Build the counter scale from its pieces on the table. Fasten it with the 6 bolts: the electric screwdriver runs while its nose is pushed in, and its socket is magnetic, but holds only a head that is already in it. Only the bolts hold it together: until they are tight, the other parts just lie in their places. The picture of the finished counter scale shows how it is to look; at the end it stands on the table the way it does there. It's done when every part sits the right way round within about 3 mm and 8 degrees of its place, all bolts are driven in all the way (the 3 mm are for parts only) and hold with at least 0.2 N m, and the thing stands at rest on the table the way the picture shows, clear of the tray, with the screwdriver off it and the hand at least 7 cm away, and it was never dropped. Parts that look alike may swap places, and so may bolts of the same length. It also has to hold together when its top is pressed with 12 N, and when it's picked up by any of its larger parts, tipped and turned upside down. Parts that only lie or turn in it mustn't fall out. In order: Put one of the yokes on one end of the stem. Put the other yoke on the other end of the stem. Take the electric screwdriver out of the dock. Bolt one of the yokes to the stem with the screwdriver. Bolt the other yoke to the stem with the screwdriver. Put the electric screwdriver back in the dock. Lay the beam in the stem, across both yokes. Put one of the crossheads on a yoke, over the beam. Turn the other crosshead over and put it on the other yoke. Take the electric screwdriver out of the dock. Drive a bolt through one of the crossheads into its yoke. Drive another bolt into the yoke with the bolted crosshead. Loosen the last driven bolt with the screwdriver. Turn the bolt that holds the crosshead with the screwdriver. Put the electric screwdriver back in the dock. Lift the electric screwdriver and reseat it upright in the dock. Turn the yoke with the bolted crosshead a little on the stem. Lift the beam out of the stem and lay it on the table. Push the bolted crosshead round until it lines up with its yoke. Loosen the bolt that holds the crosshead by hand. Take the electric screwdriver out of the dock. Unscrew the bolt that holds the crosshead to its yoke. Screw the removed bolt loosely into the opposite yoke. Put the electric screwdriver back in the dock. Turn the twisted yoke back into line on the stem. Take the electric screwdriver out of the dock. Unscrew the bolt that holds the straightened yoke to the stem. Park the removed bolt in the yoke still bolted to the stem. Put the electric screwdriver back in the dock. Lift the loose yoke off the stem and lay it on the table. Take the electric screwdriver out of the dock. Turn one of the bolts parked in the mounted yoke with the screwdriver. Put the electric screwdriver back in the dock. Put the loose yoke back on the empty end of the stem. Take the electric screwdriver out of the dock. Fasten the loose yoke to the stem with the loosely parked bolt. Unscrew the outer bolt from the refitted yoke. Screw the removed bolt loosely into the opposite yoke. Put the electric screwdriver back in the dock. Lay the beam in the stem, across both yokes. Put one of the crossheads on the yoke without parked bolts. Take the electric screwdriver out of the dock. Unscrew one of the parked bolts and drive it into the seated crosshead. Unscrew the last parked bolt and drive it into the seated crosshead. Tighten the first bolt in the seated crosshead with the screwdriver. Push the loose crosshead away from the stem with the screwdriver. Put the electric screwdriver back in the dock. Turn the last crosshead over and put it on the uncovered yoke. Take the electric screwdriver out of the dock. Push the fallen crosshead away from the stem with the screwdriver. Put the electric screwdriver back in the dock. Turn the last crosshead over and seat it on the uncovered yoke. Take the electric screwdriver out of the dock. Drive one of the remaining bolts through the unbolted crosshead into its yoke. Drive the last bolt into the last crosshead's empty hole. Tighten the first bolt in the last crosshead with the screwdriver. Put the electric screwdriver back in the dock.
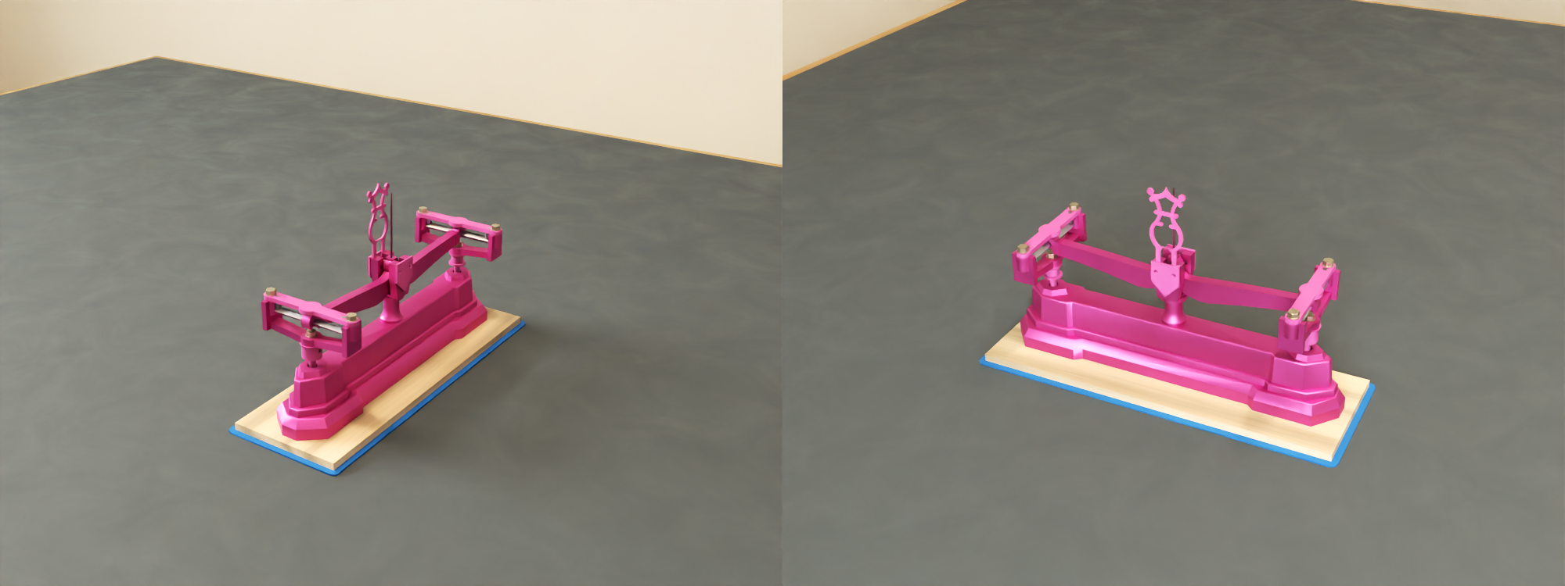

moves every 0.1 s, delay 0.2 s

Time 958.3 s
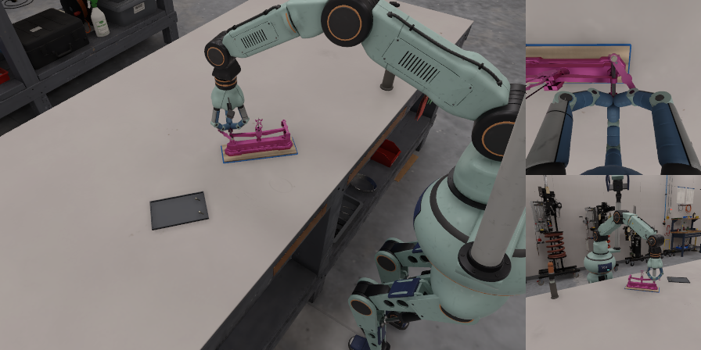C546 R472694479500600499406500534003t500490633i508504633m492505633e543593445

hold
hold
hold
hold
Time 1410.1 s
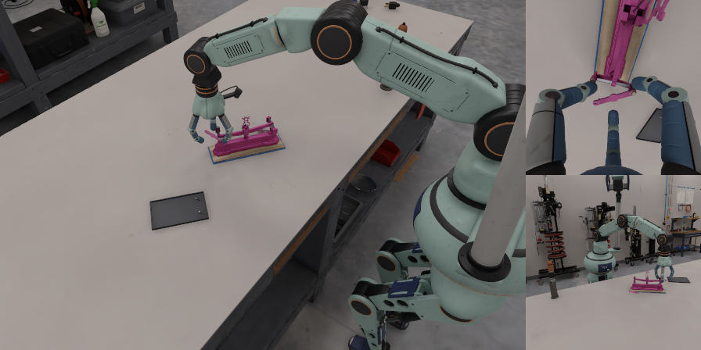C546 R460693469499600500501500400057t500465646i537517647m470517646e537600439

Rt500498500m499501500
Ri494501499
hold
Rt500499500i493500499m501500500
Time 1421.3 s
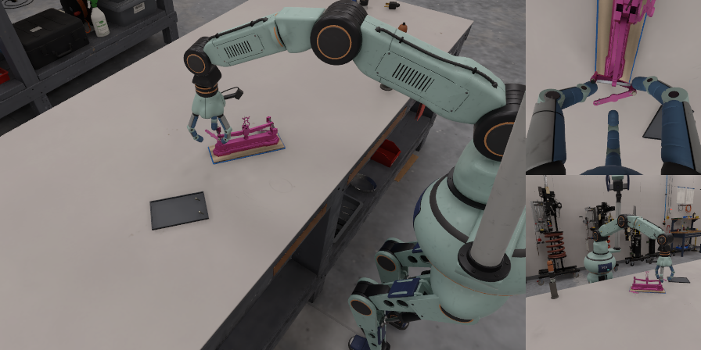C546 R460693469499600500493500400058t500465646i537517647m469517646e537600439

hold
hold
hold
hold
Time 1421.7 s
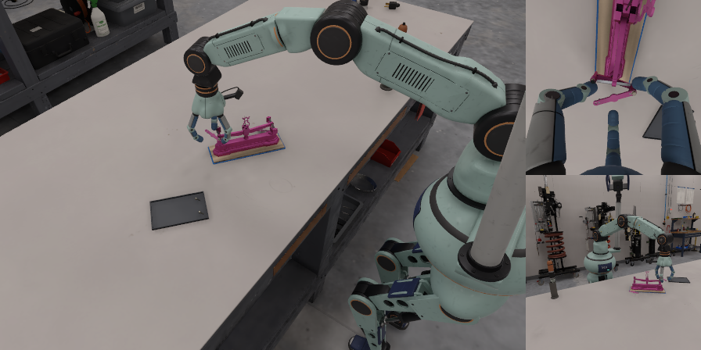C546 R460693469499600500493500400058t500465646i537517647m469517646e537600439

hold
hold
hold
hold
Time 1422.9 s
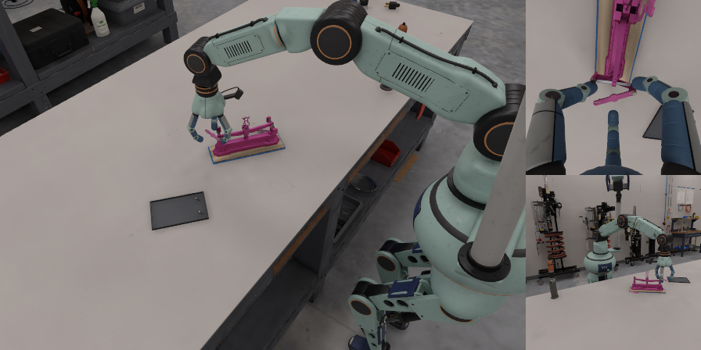C546 R460693469499600500493500400058t500465646i537517647m469517646e537600439

hold
hold
hold
hold
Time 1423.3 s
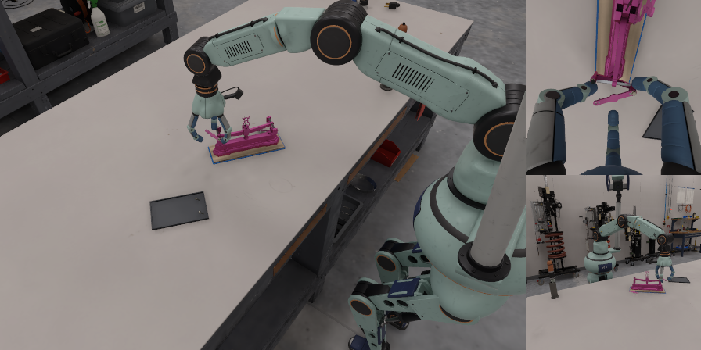C546 R460693469499600500493500400058t500465646i537517647m469517646e537600439

hold
hold
hold
hold
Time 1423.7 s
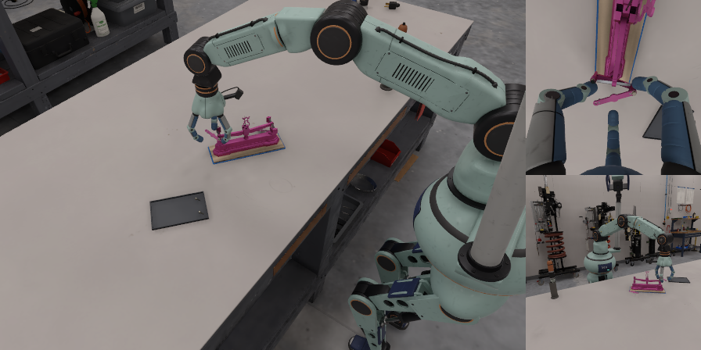C546 R460693469499600500493500400058t500465646i537517647m469517646e537600439

hold
hold
hold
R502500500500503499500
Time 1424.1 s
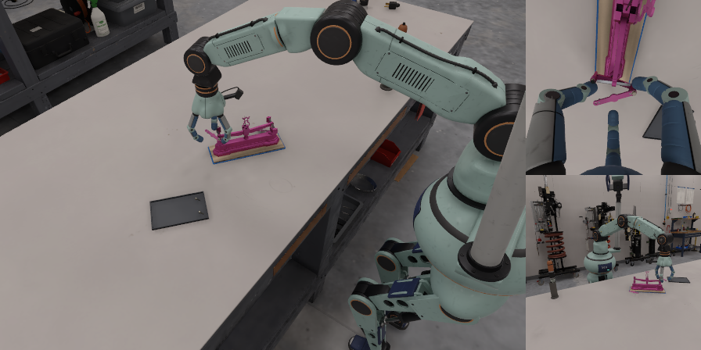C546 R460693469499600500493500400058t500465646i537517647m469517646e537600439

R502501500500504499500
R502501500500505499500
R502500500500506499500
R503500501499506499500m501500500
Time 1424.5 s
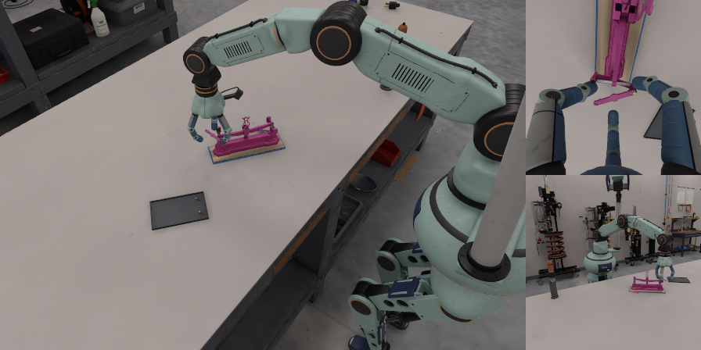C546 R460693469499600500491500400058t500465646i538517647m469517646e537601439

R503501501499506500500t500499500i490500499
R503501500500505500500m502499500
R503501500500505499500
hold
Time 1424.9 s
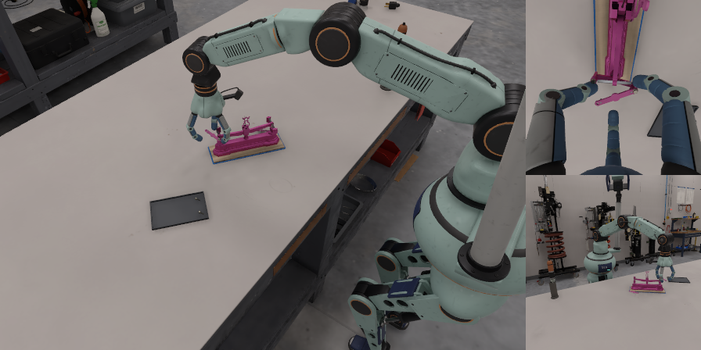C546 R459693470499600500486500401058t500466645i540516647m470517646e537601440

Rt500497501i490501499m499500500
hold
hold
Rm499501500
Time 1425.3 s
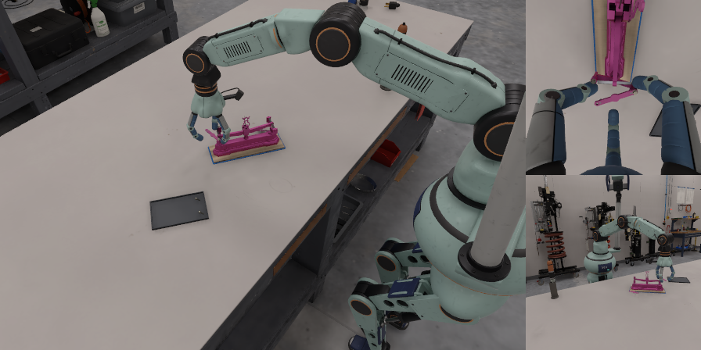C546 R460693470499600500484500401057t500466646i538517647m471517646e537601440

hold
hold
Ri492501499
hold
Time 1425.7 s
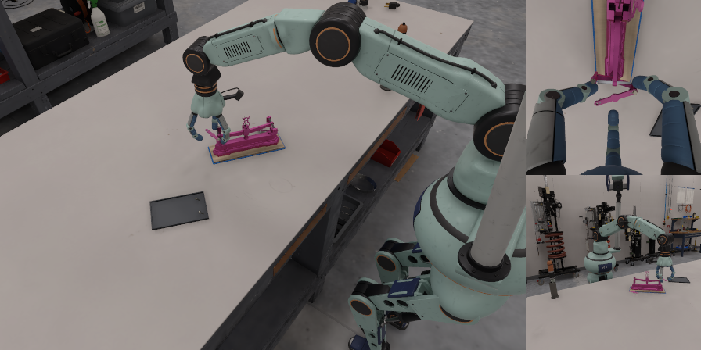C546 R460693470499600500484500401058t500466646i538517647m470517646e537601440

hold
hold
hold
hold
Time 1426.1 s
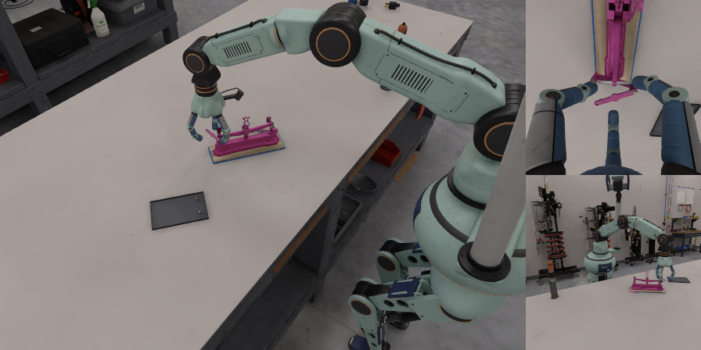C546 R460693470499600500484500401058t500466646i538517647m470518646e537601440

hold
hold
hold
hold
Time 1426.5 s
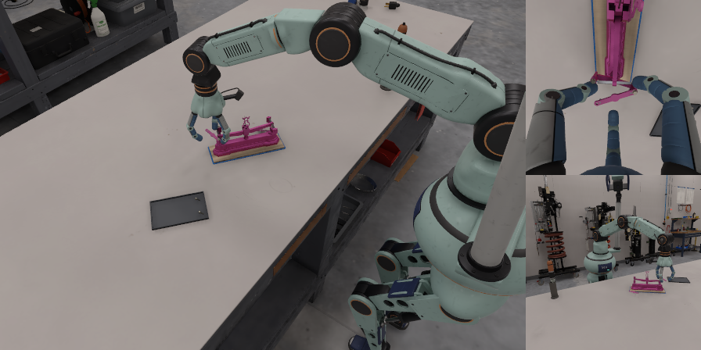C546 R460693470499600500484500401058t500466646i538517647m470518646e537601440

hold
hold
hold
hold
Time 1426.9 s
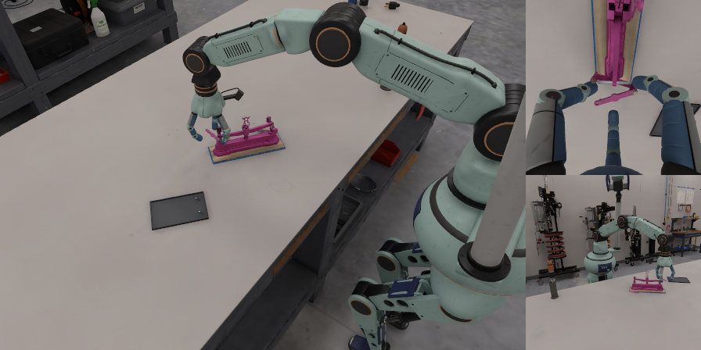C546 R460693470499600500484500401058t500466646i538517647m470518646e537601440

hold
hold
hold
hold
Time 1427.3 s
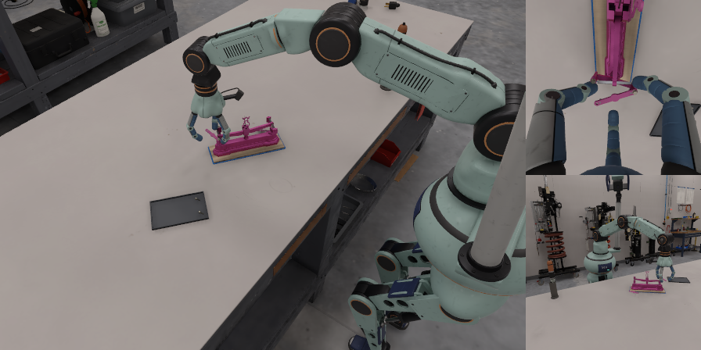C546 R460693470499600500484500401058t500466646i538517647m470518646e537601440

hold
hold
hold
hold
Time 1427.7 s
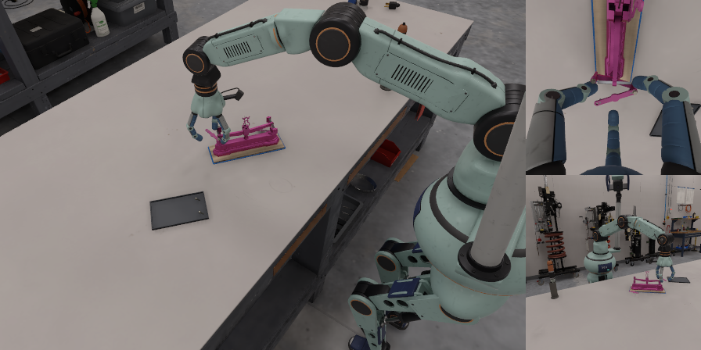C546 R460693470499600500484500401058t500466646i538517647m470518646e537601440

hold
hold
hold
hold
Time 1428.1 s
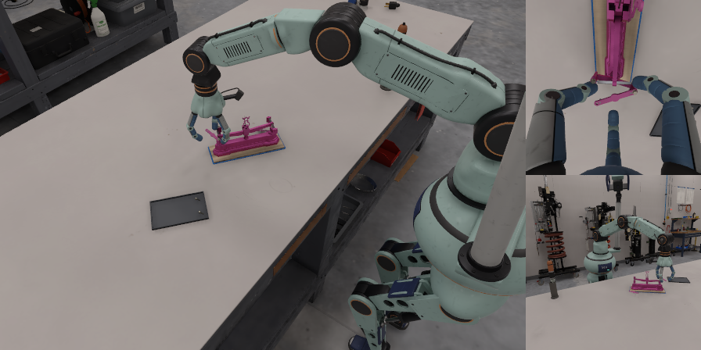C546 R460693470499600500484500401058t500466646i538517647m470518646e537601440

hold
hold
hold
hold
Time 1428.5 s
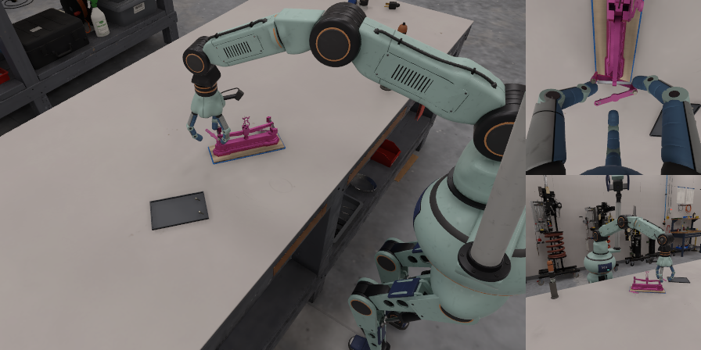C546 R460693470499600500484500401058t500466646i538517647m470518646e537601440

hold
hold
hold
hold
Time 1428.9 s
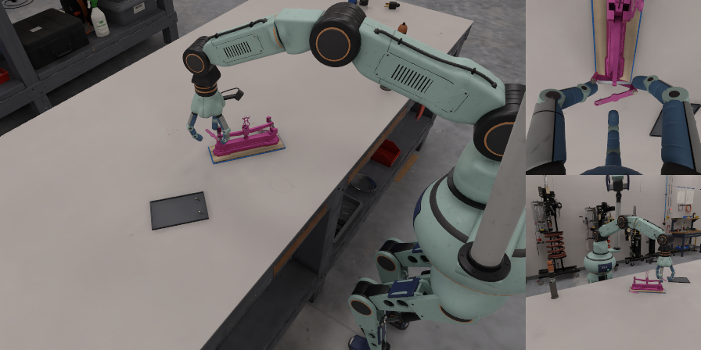C546 R460693470499600500484500401058t500466646i538517647m470518646e537601440

hold
hold
hold
hold
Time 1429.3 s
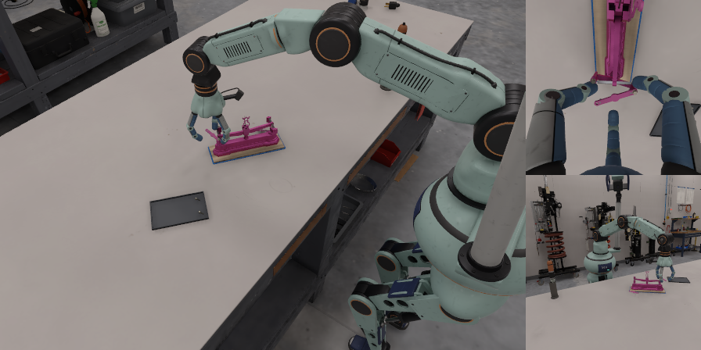C546 R460693470499600500484500401058t500466646i538517647m470518646e537601440

hold
hold
hold
hold
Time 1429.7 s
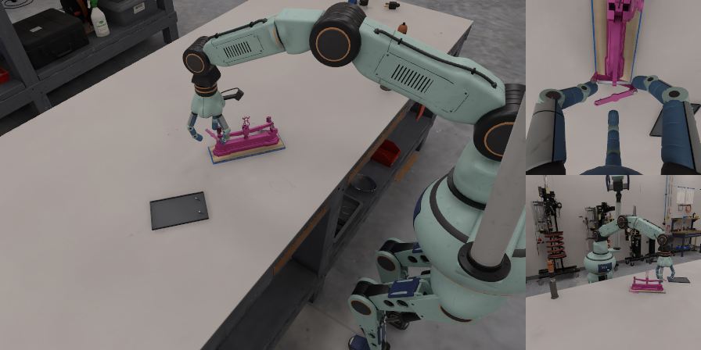C546 R460693470499600500484500401058t500466646i538517647m470518646e537601440

hold
hold
hold
hold
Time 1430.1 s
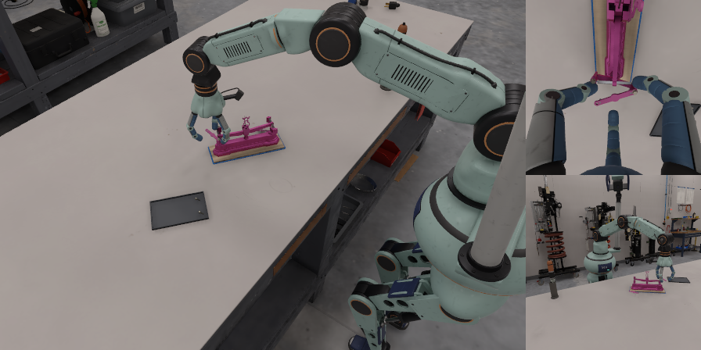C546 R460693470499600500484500401058t500466646i538517647m470518646e537601440

hold
hold
hold
hold
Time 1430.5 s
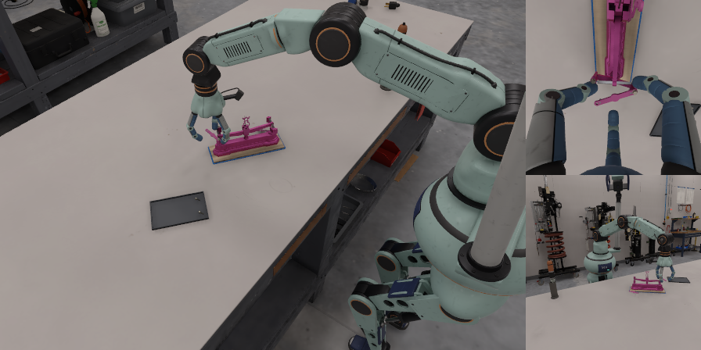C546 R460693470499600500484500401058t500466646i538517647m470518646e537601440

hold
hold
hold
hold
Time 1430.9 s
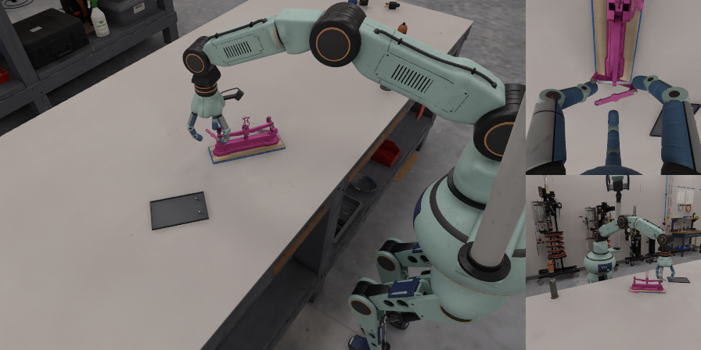C546 R460693470499600500484500401058t500466646i538517647m470518646e537601440

hold
R503500500500503499500
R503500500500505499500
R503500500500506500500
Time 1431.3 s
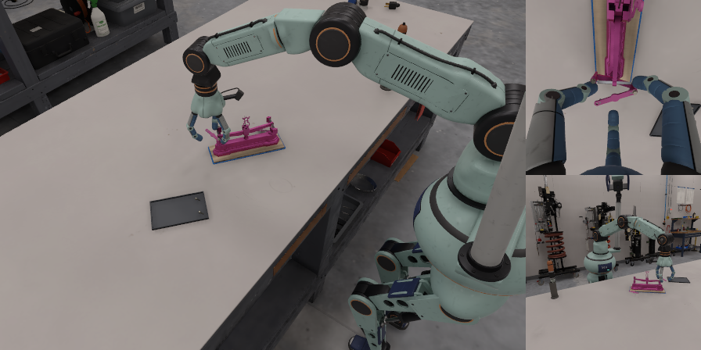C546 R460693470499600500484500401058t500466646i538517647m470518646e537601440

R503500500500506500500
R503501500500506499500
R503501500499506499500t500498500i489500499m501499499
R504500499499505499500i488500499
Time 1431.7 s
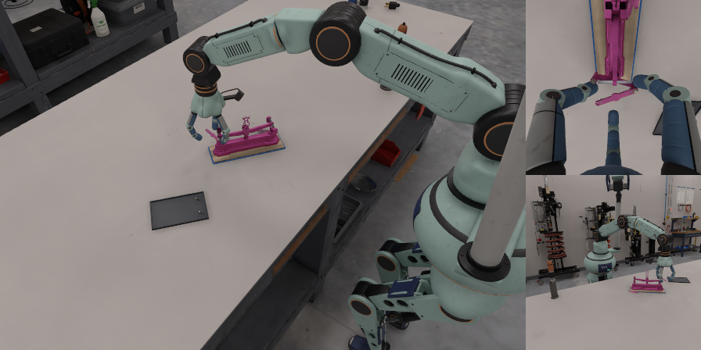C546 R459693470499600500480500402059t500466646i540516647m470518646e537601440

Ri487500499m502499500
R504500499500504499500t500499501i485499499m502499500
Ri486499498m503499500
Ri488500498m501499500
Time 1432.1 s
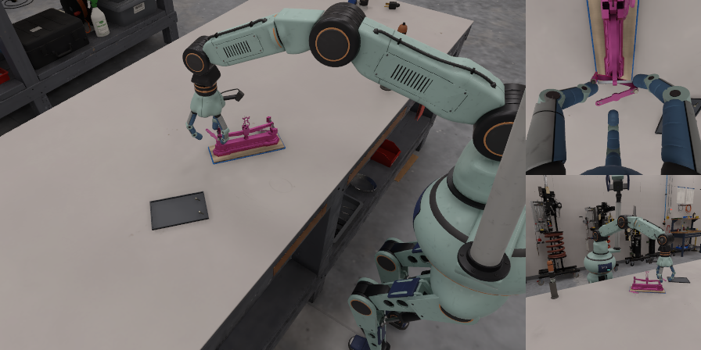C546 R459693470499600500476500403057t500466646i539516647m471517646e537601440

R503501499t500498500i489500499m499500500
Ri490500499m498501500
hold
Rt500497501i491501499
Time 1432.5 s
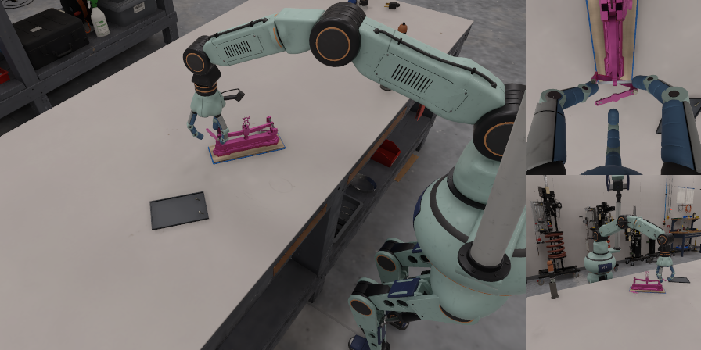C546 R459693470499600500476500403056t500466646i539516647m472516646e537601440

Rm499501501
hold
Rm499501500
hold
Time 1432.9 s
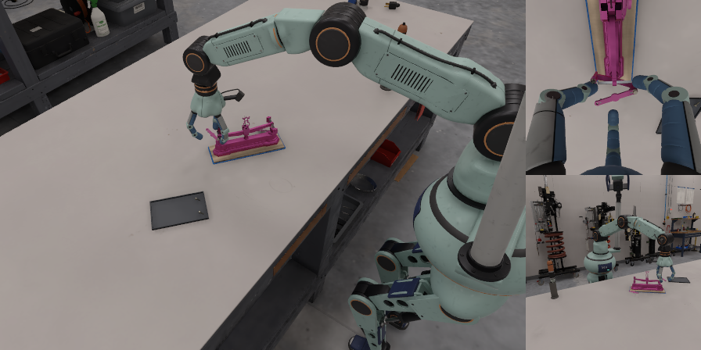C546 R459693470499600500476500403058t500466646i539517647m470517646e537601440

hold
hold
hold
hold
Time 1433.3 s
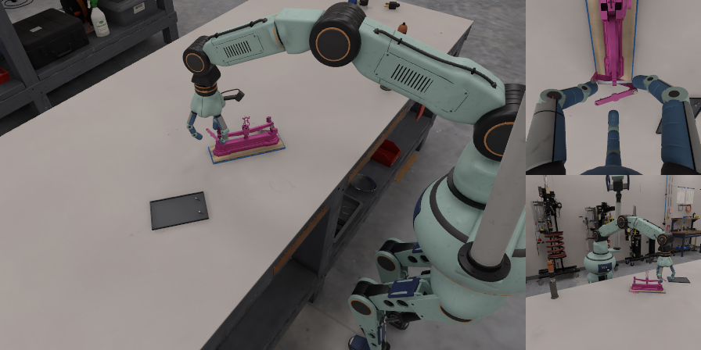C546 R459693470499600500476500403058t500466646i539517647m470518646e537601440

Ri492501499
hold
hold
hold
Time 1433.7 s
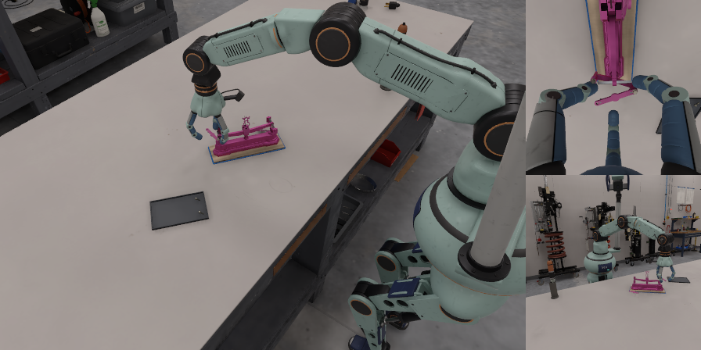C546 R459693470499600500476500403058t500466646i539517647m470518646e537601440

hold
hold
hold
hold
